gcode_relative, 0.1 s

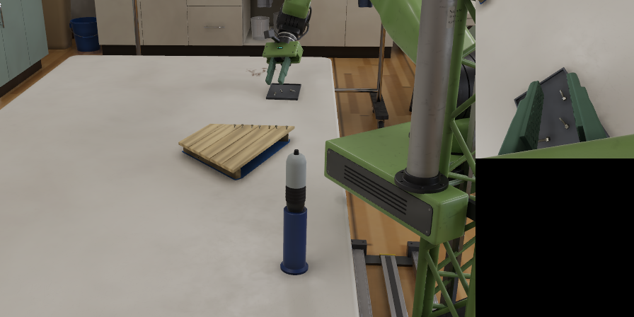R 833 -50 801, -50 58 -64, 82 56 -13, 30. Base. Camera -818 944 1381, 81 -43 -39, -47 -88 -2

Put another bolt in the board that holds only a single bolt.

G91 G1 X-0.4 Y0.0 Z-2.5 A2.6 B0.2 C2.9 S30.4
